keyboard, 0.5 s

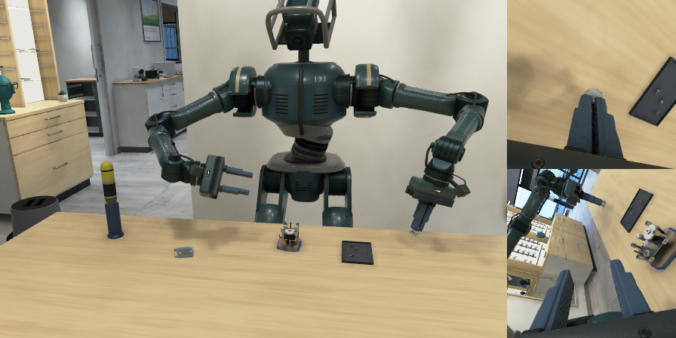R -29 362 1095, 98 20 -7, -21 79 -58, 40. L 416 460 1003, -30 95 -4, -95 -30 -12, 3. Base. Camera 530, -1 28 96, 100 3 0

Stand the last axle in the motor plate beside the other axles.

R> d28 r4 w5 k35 q1 j10 L> a99 r33 w25 k8 e22 j16
